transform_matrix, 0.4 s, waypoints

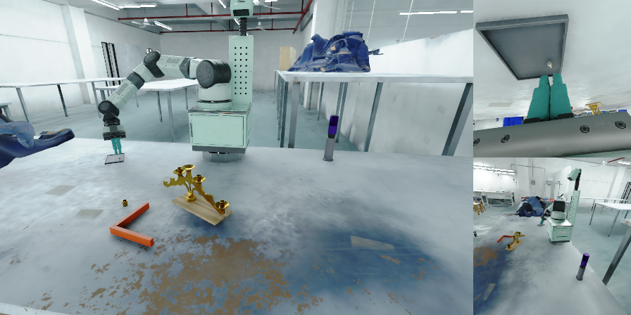R 124 -473 41, 49 40 -78, -63 78 0, 6. Camera 1032 231 401, -92 -14 -36, -15 99 0
matrix: -0.605 -0.626 0.492 0.124 -0.485 0.780 0.396 -0.473 -0.632 0.001 -0.775 0.041; gripper: 0.006

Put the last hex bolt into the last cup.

matrix: -0.605 -0.626 0.492 0.131 -0.485 0.780 0.396 -0.467 -0.632 0.001 -0.775 0.025; gripper: 0.008
